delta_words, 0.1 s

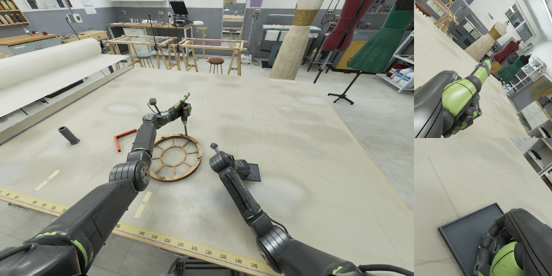R 153 608 354, 7 100 3, 92 -7 39, 0, tips 18 40 104, 19 54 106, 7 43 66, -10 40 59, -21 40 54. L -58 391 596, 100 4 -5, -5 5 -100, 0, tips 65 -95 79, 23 -33 64, 5 -30 63, -11 -29 64, -28 -44 75. Base. Head 0 45. Camera 1365, 0 71 70, 100 0 0

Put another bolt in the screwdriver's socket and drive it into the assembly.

R up 1 tipaway 0t500503499i500497499m500500498r500501498l500501498 L left 1 down 2t499499500i500497497m500496493r499497494l500499499 B500500500
